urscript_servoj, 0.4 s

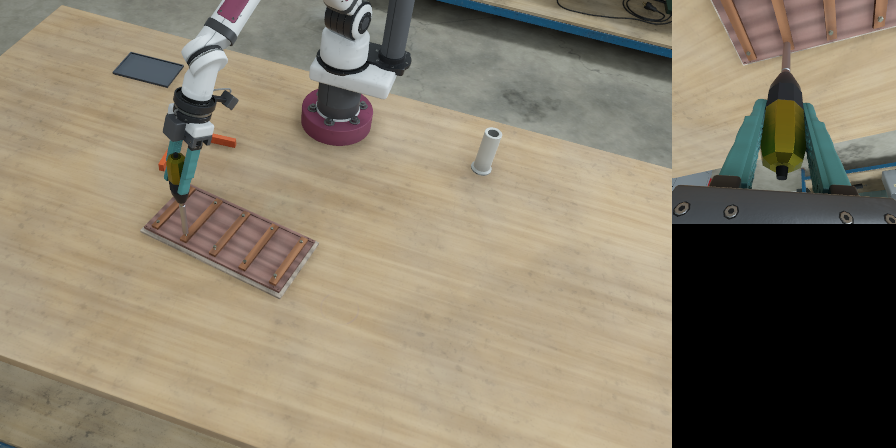R joints 17 30 93 -18 45 5, 475 -163 936, 27 -16 -95, 50 87 0, 33. Camera 1196 291 1781, -65 -14 -75, -31 95 9
servoj([0.2978, 0.5206, 1.6311, -0.3146, 0.7837, 0.0948])
rq_move(149)

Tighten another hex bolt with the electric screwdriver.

servoj([0.2973, 0.5263, 1.6380, -0.3148, 0.7702, 0.1030])
rq_move(181)
